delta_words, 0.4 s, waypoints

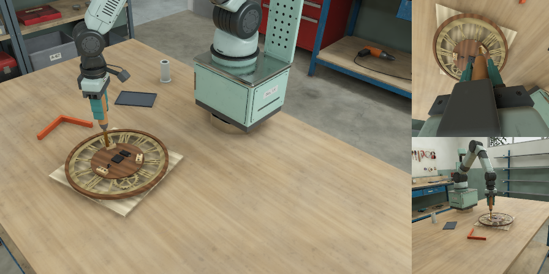R -294 612 899, -2 100 1, 7 -1 100, 34. Camera 791, 1 62 79, 100 -2 0

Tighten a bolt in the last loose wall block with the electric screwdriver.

R up 1 tipnear 1 cw 4 close 34
